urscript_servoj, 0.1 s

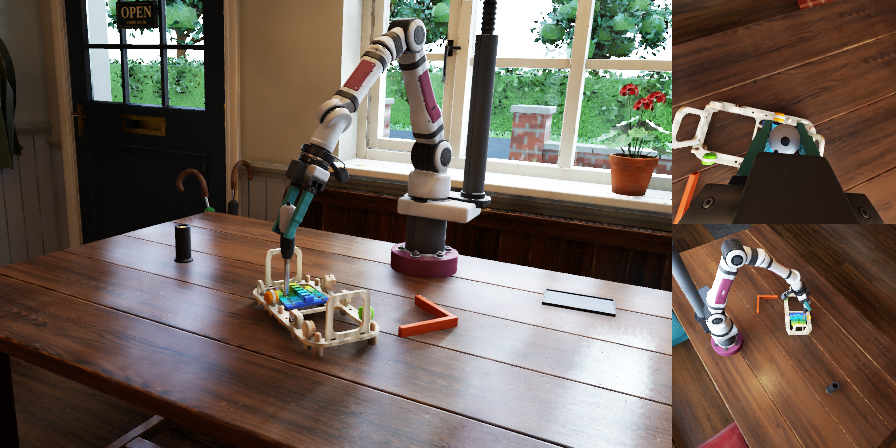R joints 14 20 113 -24 24 21, 444 -135 174, 41 -21 -89, -44 -90 1, 35. Camera 1375 488 471, -85 -46 -24, -49 87 3
servoj([0.2385, 0.3540, 1.9742, -0.4142, 0.4266, 0.3637])
rq_move(145)

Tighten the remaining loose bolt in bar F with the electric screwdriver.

servoj([0.2386, 0.3600, 1.9749, -0.4158, 0.4216, 0.3687])
rq_move(252)
